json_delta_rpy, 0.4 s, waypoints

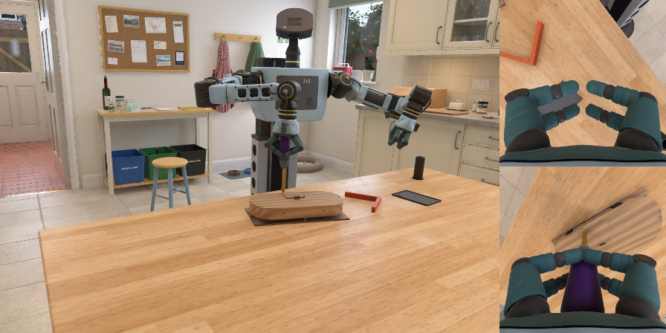R 490 -213 938, 1 -4 -100, 57 82 -3, 0, tips 19 -7 105, 19 7 104, -19 13 108, -19 -13 108. L 402 291 932, -17 -30 -94, -87 50 0, 8, tips 19 12 109, 19 -12 109, -19 -12 109, -19 12 109. Base. Camera 1640 -727 1228, -92 31 -25, 32 95 2

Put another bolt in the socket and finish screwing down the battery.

{"right": {"position": {"x": -0.4, "y": 0.4, "z": -3.9}, "rotation": {"roll": 0.1, "pitch": 0.0, "yaw": 0.0}, "thumb": {"thumb_x": -0.1, "thumb_y": 4.6, "thumb_z": -4.0}, "index": {"index_x": 0.0, "index_y": -7.9, "index_z": -6.8}, "middle": {"middle_x": 0.0, "middle_y": -15.4, "middle_z": -13.0}, "ring": {"ring_x": 0.0, "ring_y": 15.9, "ring_z": -13.3}}, "left": {"position": {"x": 0.4, "y": -0.2, "z": -0.1}, "thumb": {"thumb_x": 0.0, "thumb_y": -0.1, "thumb_z": -0.1}, "index": {"index_x": 0.0, "index_y": -0.2, "index_z": 0.4}, "middle": {"middle_x": 0.0, "middle_y": -0.2, "middle_z": 0.1}, "ring": {"ring_x": 0.0, "ring_y": 0.2, "ring_z": 0.1}}}
